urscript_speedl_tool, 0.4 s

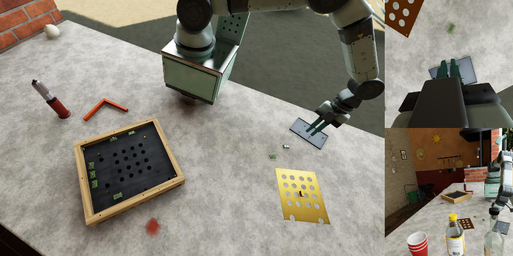R 533 577 381, -26 94 -20, -61 0 79, 11. Camera 644, 5 84 54, 100 -6 0

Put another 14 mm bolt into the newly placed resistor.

speedl(in_tool([-0.073, -0.030, 0.024, 0.03, 0.04, -0.12]), a=5)
rq_move(225)
